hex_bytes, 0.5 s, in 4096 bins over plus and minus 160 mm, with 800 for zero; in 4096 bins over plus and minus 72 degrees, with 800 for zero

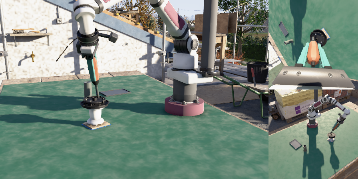R -143 190 988, 3 88 48, -13 47 -87, 29. Camera 391, 0 24 97, 100 1 0

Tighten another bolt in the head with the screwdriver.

82471E72D73C7F062FFFF
